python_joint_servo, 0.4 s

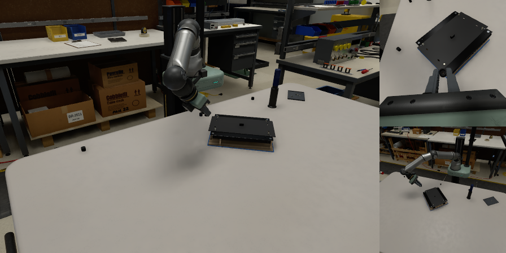R joints 36 65 -10 48 36 102 41, 564 -306 151, -8 67 -73, 100 6 -5, 15. Torso joints 496. Base. Camera 1297 -916 576, -72 52 -46, 59 81 1
arm.servo_j([0.632, 1.130, -0.173, 0.830, 0.623, 1.785, 0.716])
arm.gripper.move(0.015)
torso.move(0.496)
base.move(0.000, 0.000, 0.000)

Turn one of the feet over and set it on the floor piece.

arm.servo_j([0.654, 1.247, -0.141, 0.809, 0.673, 1.716, 0.713])
arm.gripper.move(0.000)
